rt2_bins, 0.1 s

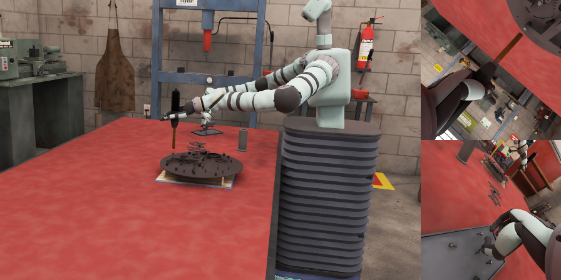R 580 -188 24, 2 10 -100, 12 99 10, 6, tips 15 26 90, 15 53 91, 6 37 62. L 618 440 204, 63 76 -16, -72 65 25, 0, tips 14 -58 96, 17 -62 105, 4 -32 102. Base. Camera 215 1853 501, 16 -96 -25, -98 -17 5

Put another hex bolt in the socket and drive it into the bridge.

0 128 128 128 128 128 128 235 128 128 128 128 128 128 128 128 128 128 128 128 128 128 128 255 128 128 128 128 128 128 128 128 128 128 128 128
